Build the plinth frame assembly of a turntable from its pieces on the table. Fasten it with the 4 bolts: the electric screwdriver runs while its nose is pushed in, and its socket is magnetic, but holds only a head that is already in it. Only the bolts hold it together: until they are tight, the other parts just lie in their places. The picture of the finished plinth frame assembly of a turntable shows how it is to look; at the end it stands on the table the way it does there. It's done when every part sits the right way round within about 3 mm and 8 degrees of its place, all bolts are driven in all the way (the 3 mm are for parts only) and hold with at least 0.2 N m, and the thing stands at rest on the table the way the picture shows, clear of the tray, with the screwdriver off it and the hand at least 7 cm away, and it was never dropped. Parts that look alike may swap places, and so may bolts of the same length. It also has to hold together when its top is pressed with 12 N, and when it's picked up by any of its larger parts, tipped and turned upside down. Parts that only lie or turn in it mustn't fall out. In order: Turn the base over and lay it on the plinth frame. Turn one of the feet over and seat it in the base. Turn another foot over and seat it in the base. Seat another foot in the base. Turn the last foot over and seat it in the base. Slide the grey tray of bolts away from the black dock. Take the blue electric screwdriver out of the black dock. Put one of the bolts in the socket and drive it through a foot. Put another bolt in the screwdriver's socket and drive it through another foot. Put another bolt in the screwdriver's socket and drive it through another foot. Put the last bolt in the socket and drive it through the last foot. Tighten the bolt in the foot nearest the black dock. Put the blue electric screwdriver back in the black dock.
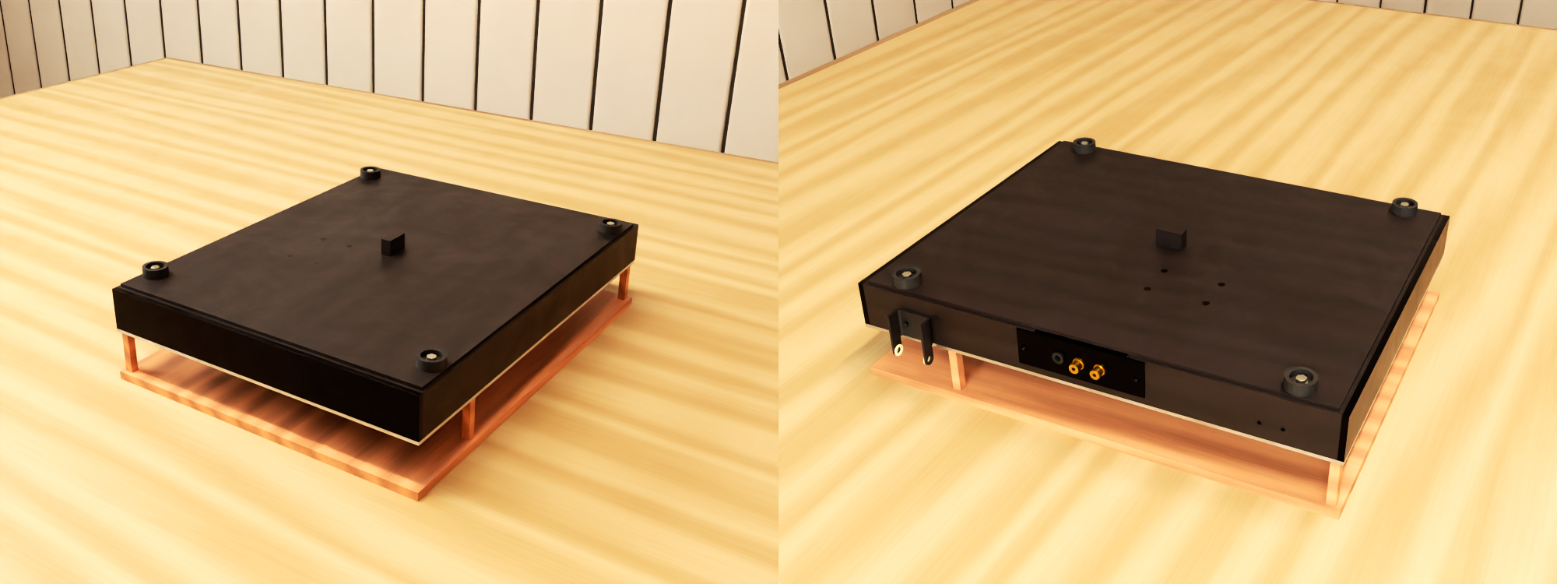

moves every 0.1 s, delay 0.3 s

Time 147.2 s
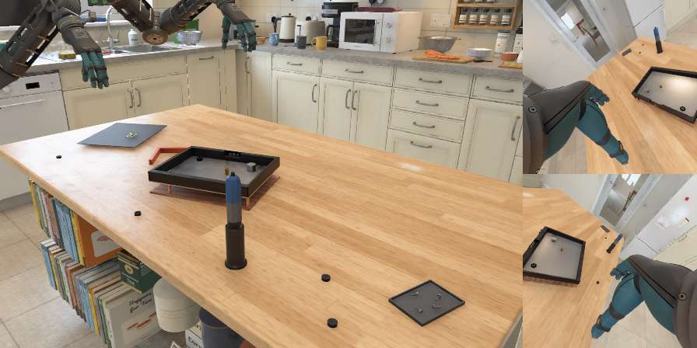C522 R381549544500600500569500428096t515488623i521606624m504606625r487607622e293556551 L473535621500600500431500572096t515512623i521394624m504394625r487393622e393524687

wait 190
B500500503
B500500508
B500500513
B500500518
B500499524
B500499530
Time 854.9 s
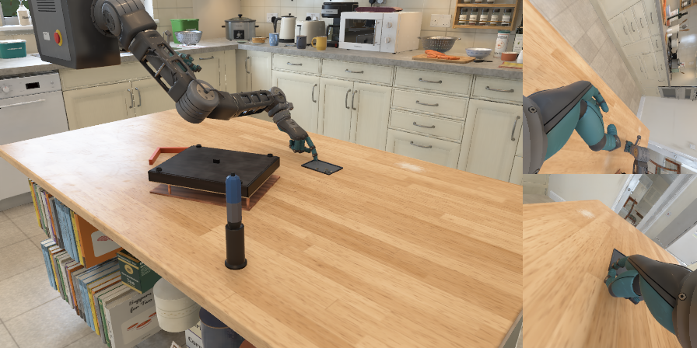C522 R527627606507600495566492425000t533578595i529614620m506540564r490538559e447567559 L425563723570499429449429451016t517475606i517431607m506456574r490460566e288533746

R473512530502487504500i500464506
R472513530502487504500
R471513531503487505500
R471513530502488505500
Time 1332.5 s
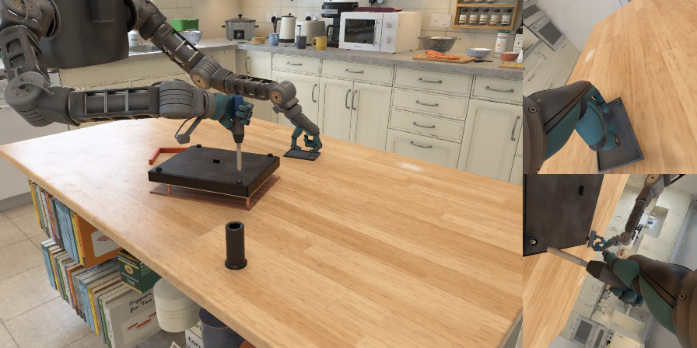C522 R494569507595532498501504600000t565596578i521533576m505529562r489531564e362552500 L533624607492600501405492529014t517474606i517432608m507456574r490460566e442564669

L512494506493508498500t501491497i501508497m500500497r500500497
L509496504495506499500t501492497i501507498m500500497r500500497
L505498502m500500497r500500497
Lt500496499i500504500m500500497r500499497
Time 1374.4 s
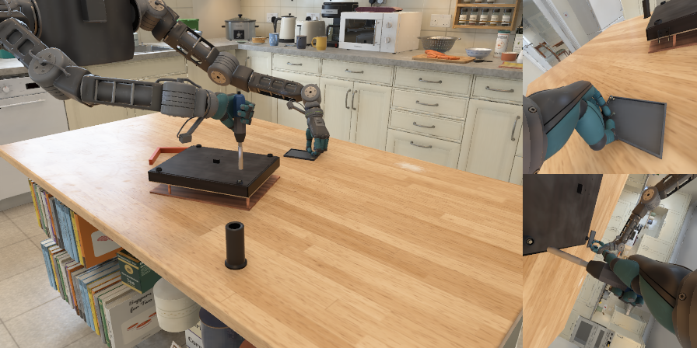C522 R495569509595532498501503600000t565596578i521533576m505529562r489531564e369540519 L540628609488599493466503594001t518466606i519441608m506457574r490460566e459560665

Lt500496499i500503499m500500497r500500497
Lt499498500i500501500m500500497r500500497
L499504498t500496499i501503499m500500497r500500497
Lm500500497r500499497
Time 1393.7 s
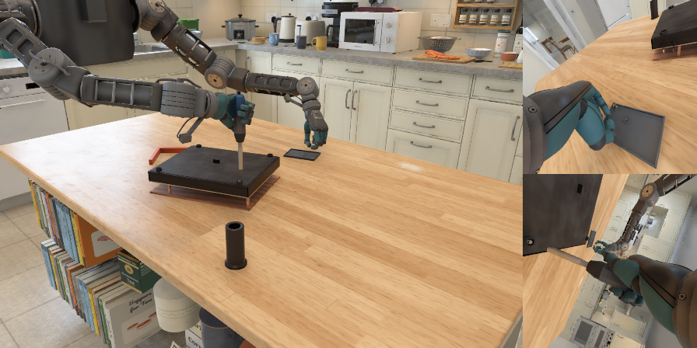C522 R494569509595532498501503600000t565596578i521533576m505529562r489531564e369540519 L538621608488599493460502592002t517465606i518440607m507456574r490460566e455564669

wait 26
L500501500
L499502499
L497503499
L496503498
L497504498
L497504498
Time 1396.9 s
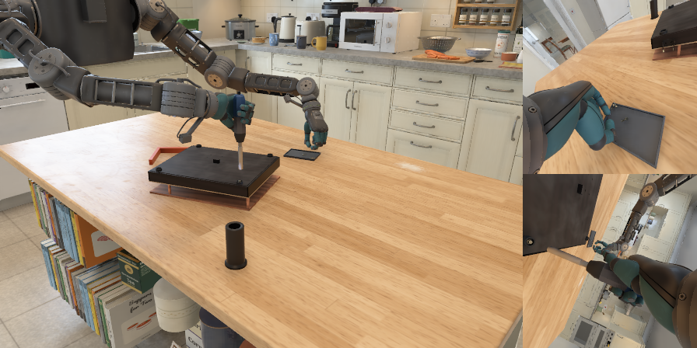C522 R495569509595532498501503600000t565596578i521533576m505529562r489531564e369540519 L538622608488599493460502592002t517465606i518440607m507456574r490460566e455564669

L497504498500501500500
L496503498
L496504498
L496504498
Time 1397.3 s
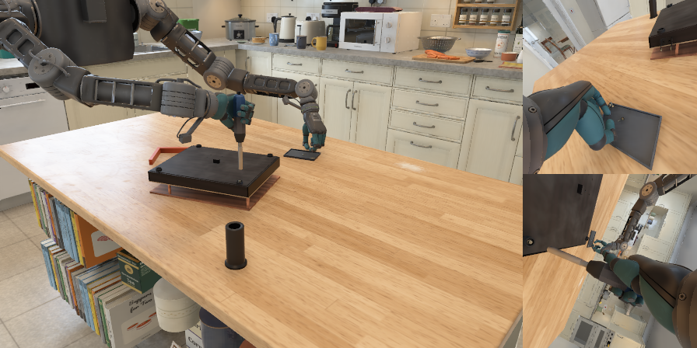C522 R495569509595532498501503600000t565596578i521533576m505529562r489531564e369540519 L537623608488599493460501592002t517465606i518440607m507456574r490460566e454565669

L496504499
L497503499500501500500
L498503499
L499503499
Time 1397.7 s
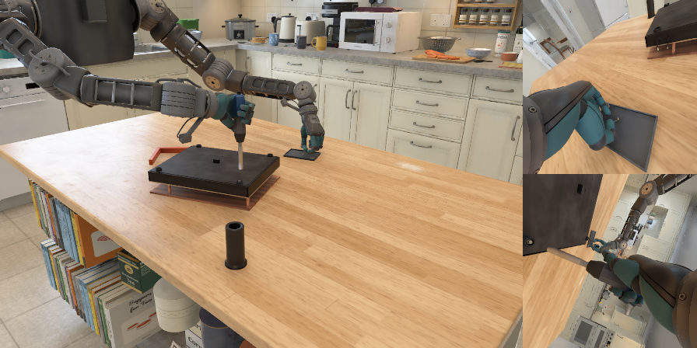C522 R495569509595532498501503600000t565596578i521533576m505529562r489531564e369540519 L535625607488599493461501592002t517465606i518440607m507456574r490460566e453566669

L500504499
L501504500
L501503500
L501502500
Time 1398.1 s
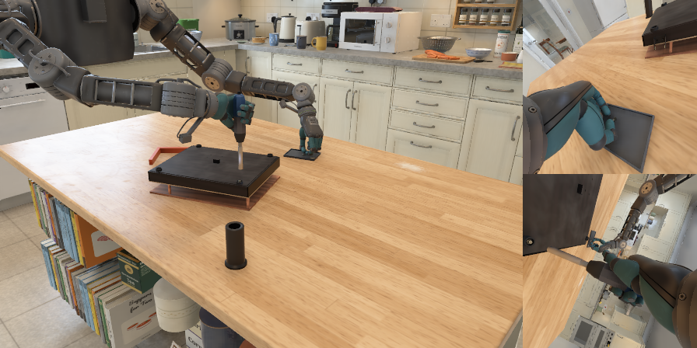C522 R495569509595532498501503600000t565596578i521533576m505529562r489531564e369540519 L534626606488599493462501592002t517465606i518440607m507456574r490460566e453566669

L501502499
L501503499
L500504500
L500499500
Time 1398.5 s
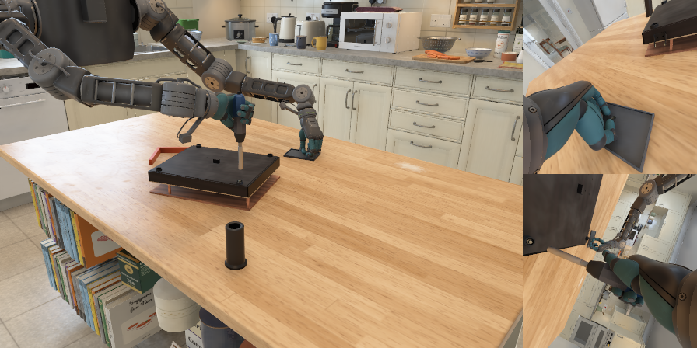C522 R495569509595532498501503600000t565596578i521533576m505529562r489531564e369540519 L534628607488599493462501592002t517465606i518440607m507456574r490460566e453566668

L499499500t500501501
hold
hold
hold
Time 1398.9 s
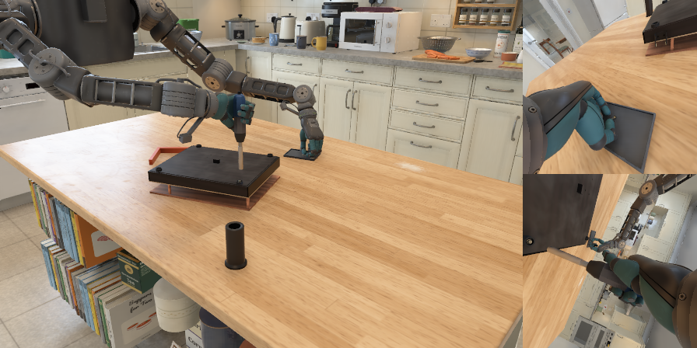C522 R495569509595532498501503600000t565596578i521533576m505529562r489531564e369540519 L534628606488599493462501592001t517465606i518440607m507456574r490460566e453566668

hold
hold
hold
hold
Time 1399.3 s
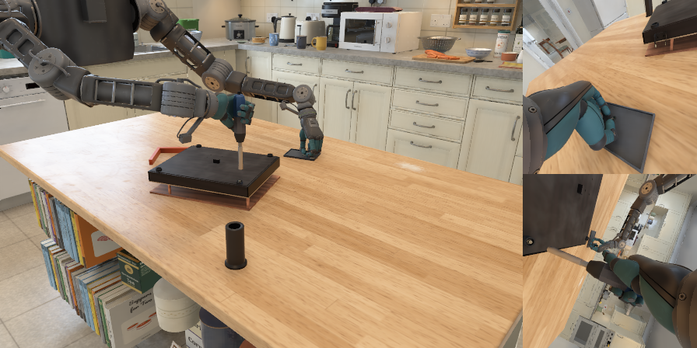C522 R495569509595532498501503600000t565596578i521533576m505529562r489531564e369540519 L534628606488599493462501592002t518466606i518440607m507456574r490460566e453566668

hold
L500499500
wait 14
L500500500
L499501500
L499502500
L500503500
L500503500
L500500500
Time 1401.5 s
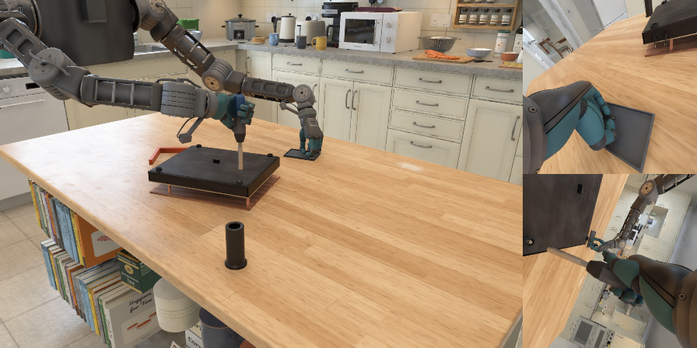C522 R495569509595532498501503600000t565596578i521533576m505529562r489531564e369540519 L534628606488599493462501592002t518466607i518440607m507456574r490460566e453566668

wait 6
Lt499501501
hold
hold
L500502500
L500503500
L500504500t500498499i500502499m499500499r500500499
Lt501496498i501504498m500500497r500500497
L499504499t500494497i501506497
L499504499m500500497r500500497
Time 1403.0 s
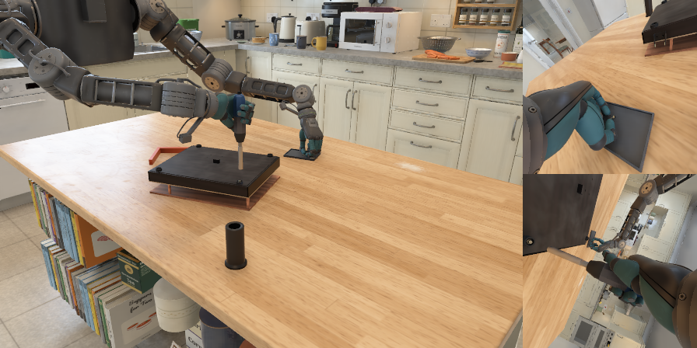C522 R495569509595532498501503600000t565596578i521533576m505529562r489531564e369540519 L534628607488599493462501592002t518465606i518440607m507456574r490460566e453566668

Li500503499m500500497r500500497
L500504500t500499501i500501501m500500497
Lm500500497r500500497
L499505500t500500502i500500502m500500497
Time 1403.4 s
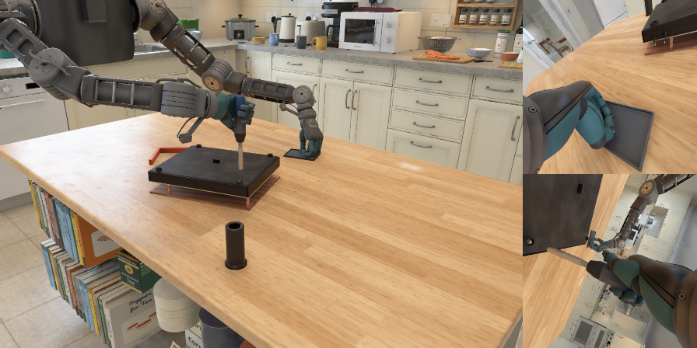C522 R495569509595532498501503600000t565596578i521533576m505529562r489531564e369540519 L534629607488599493462501592000t518460603i519445604m507456571r490460563e453566668

Li500499502m500500497r500499498
Lm500499498
Lr500498499
Lt499499501i499500501r500499500
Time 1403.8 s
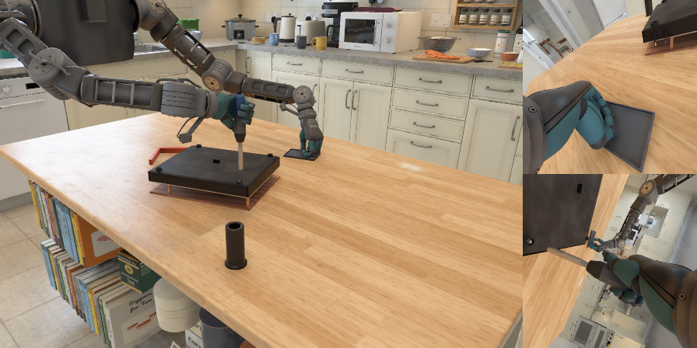C522 R495569509595532498501503600000t565596578i521533576m505529562r489531564e369540519 L534629607488599493462502592000t518460603i519446605m507456567r490460559e453566668

Lt500497500i500502500
Lt499496499i500503499m500500499r500500499
Lt500496499m500500498r500499498
hold
Lt500496499
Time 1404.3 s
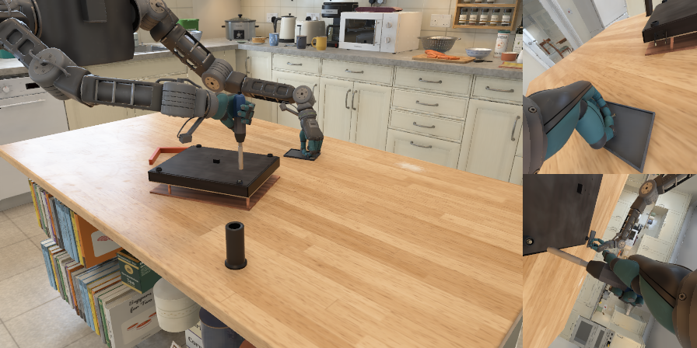C522 R495569509595532498501503600000t565596578i521533576m505529562r489531564e369540519 L534628606488599493462502592000t518460604i519446605m507455565r490458558e453566668

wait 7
L498504500
L497501500
L497497501e497503500
L498493501t500496499i501504499
L500488499t500495498i501505498
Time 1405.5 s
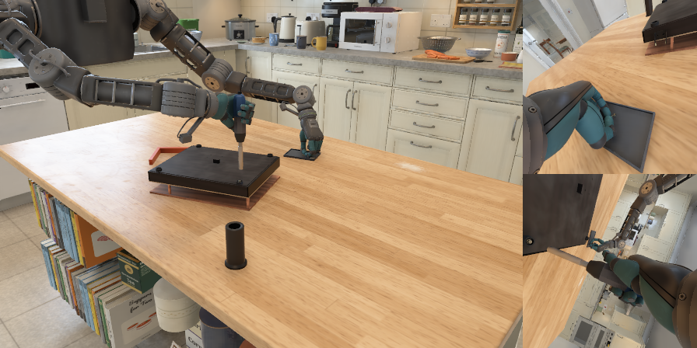C522 R495569509595532498501503600000t565596578i521533576m505529562r489531564e369540519 L534628607488599493462502592000t518460604i519446605m507455563r490457556e453566668

L502486499
L501489500
Li501505497
hold
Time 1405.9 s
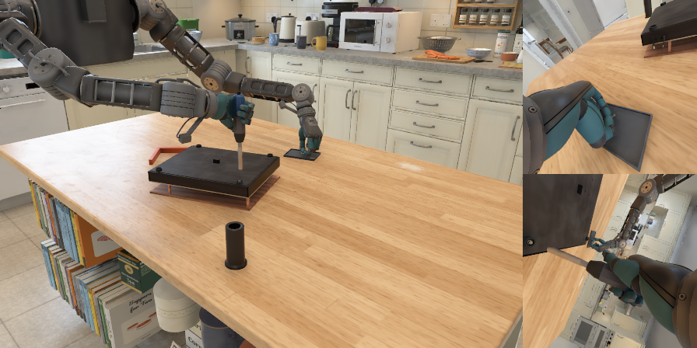C522 R494569509595532498501503600000t565596578i521533576m505529562r489531564e369540519 L533626607488599493462501592000t518459605i519446607m507455563r490457556e452567669

hold
hold
hold
hold
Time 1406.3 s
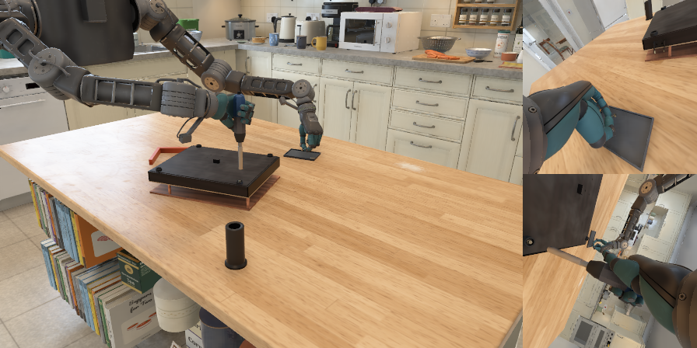C522 R494569509595532498501503600000t565596578i521533576m505529562r489531564e369540519 L533623607488599493462501592000t518459605i519446607m507455563r490457556e452567670

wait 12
L501501499
L501502499
L501504500
L500505501
L500505500
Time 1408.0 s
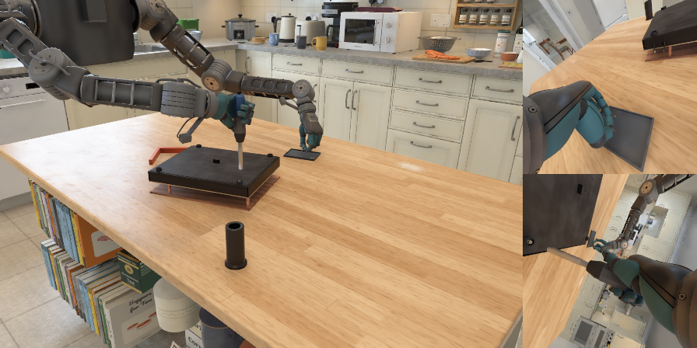C522 R495569509595532498501503600000t565596578i521533576m505529562r489531564e369540519 L534623607488599493462501592000t518459605i519446607m507455563r490457556e452567669

L500505500
L501505500
L501504500
L500504499
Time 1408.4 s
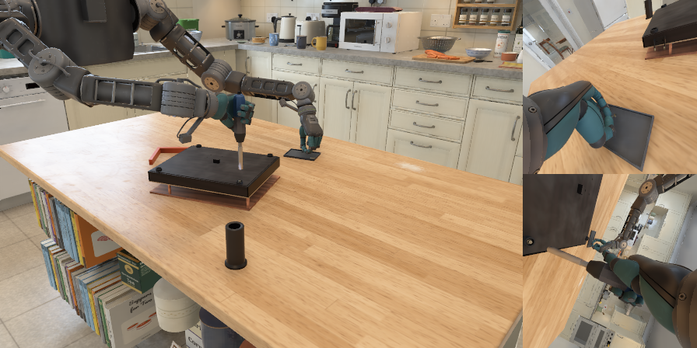C522 R495569509595532498501503600000t565596578i521533576m505529562r489531564e369540519 L534625607488599493462501592000t518459605i519446607m507455563r490457556e452567669

L500505499
L500506499
L500505500
L500500500
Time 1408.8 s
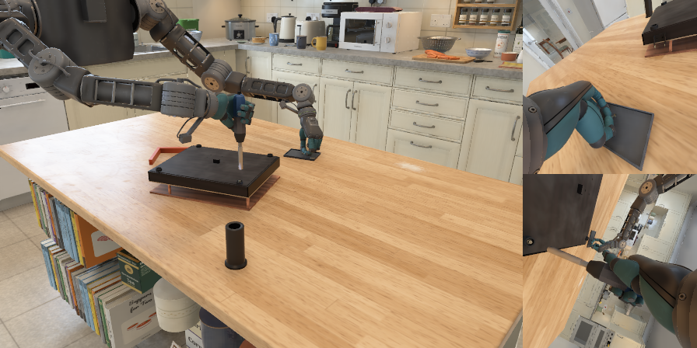C522 R495569509595532498501503600000t565596578i521533576m505529562r489531564e369540519 L534627607488599493462501592000t518459605i519446607m507455563r490457556e452567668

hold
hold
hold
hold
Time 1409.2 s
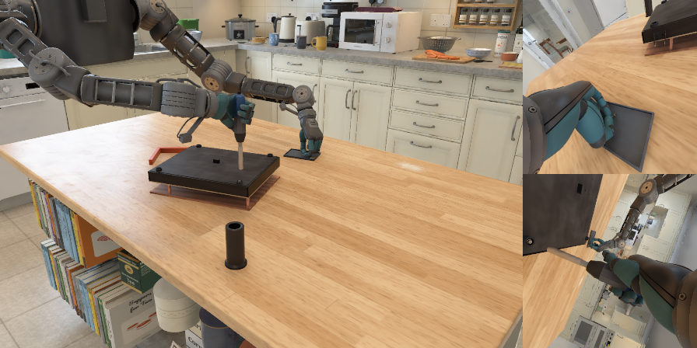C522 R495569509595532498501503600000t565596578i521533576m505529562r489531564e369540519 L534628607488599493462502592000t518459605i519446607m507455563r490457556e452567668

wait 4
Li501504498
Lt500497499i500503499
Lt501498499i500502499
Lt500499500m500500501r500500501
Li500501500m500500502r500501502
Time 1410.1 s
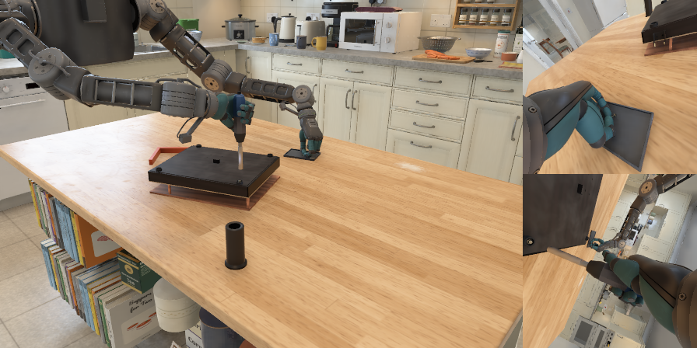C522 R495569509595532498501503600000t565596578i521533576m505529562r489531564e369540519 L534628607488599493462501592000t518459605i520446607m507455563r490457556e452567668

Lt500499500m500500503
Lm500501503r500501503
Lt501500500i499500500m500501503
Lm500500503r500501503
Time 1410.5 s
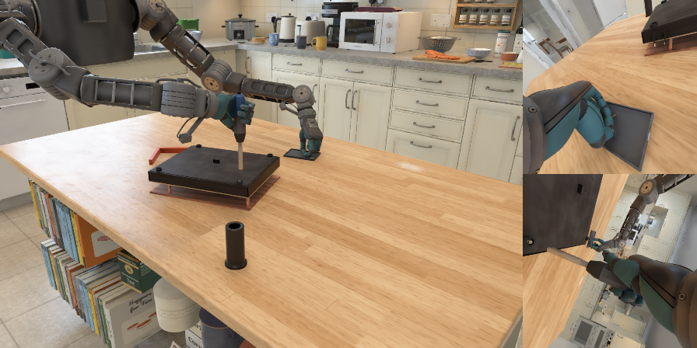C522 R495569509595532498501503600000t565596578i521533576m505529562r489531564e369540519 L534628607488599493462501592000t518459605i519446607m507455564r490457557e452567668

hold
Lm500500502
Lm500501500
Lm500500499r500500499
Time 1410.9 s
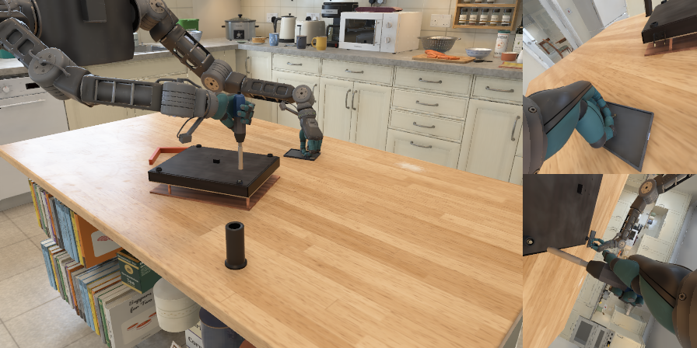C522 R495569509595532498501503600000t565596578i521533576m505529562r489531564e369540519 L534628607488599493462501592000t518459605i519446607m507456568r490459560e452567668

Lt500502500i500498500
Lt500505501i500495500
Lt500506501i499495500
hold
hold
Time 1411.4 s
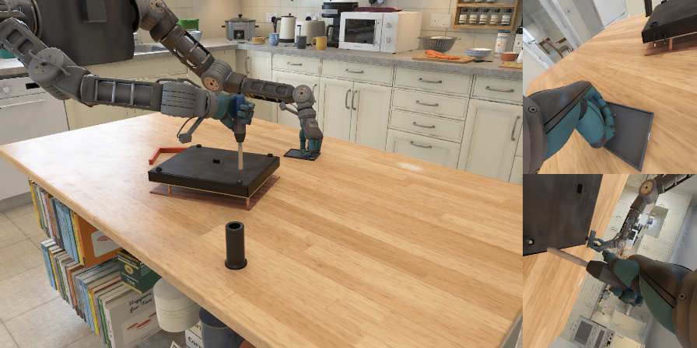C522 R495569509595532498501503600000t565596578i521533576m505529562r489531564e369540519 L534628607488599493462501592000t518460605i519446607m507456568r490459561e452567668

hold
L500500500t500502500
L500499500
L500496500
L501493500i500499500m500500501r500500501
L503490500t499500501i500500501m500501503r500500503
